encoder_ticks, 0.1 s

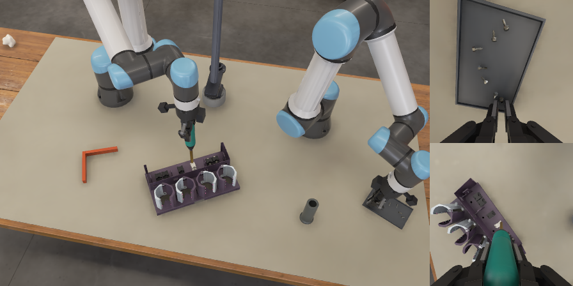R joints 39 2 108 110 90 -47, 354 -14 974, -1 0 -100, -100 8 1, 36. L joints -56 8 131 128 86 -161, 387 642 791, -5 -20 -98, 97 -25 0, 10. Camera 1122 218 2011, -58 -11 -81, -19 98 0
2487,2069,3278,3302,3070,1515,36,1408,2139,3543,3507,3028,215,10

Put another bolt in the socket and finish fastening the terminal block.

2488,2073,3273,3297,3070,1516,26,1407,2134,3544,3503,3028,215,12
